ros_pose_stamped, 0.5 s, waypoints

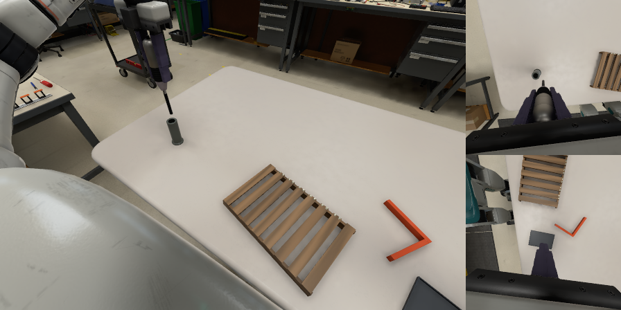R 382 -262 284, 0 0 -100, 97 -26 0, 0. L 476 499 295, -2 0 -100, 0 -100 0, 36. Base. Head 32 48. Camera 137 42 542, 57 35 -74, 53 -85 0
right_pose: {position: {x: 0.3820, y: -0.2621, z: 0.2837}, orientation: {x: 0.794, y: 0.608, z: 0.000, w: 0.000}}
right_gripper: {position: 0.0000}
left_pose: {position: {x: 0.4758, y: 0.4990, z: 0.2946}, orientation: {x: -1.000, y: -0.001, z: 0.008, w: 0.000}}
left_gripper: {position: 0.0358}
base: {forward: 0.0000, left: 0.0000, turn_left: 0.000}
head: {pan: 0.559, tilt: 0.838}

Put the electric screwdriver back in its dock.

right_pose: {position: {x: 0.3817, y: -0.2625, z: 0.2838}, orientation: {x: 0.794, y: 0.608, z: 0.000, w: 0.000}}
left_pose: {position: {x: 0.4911, y: 0.5332, z: 0.2387}, orientation: {x: -1.000, y: -0.001, z: 0.008, w: 0.000}}
left_gripper: {position: 0.0260}
base: {forward: 0.0000, left: -0.0001, turn_left: -0.001}
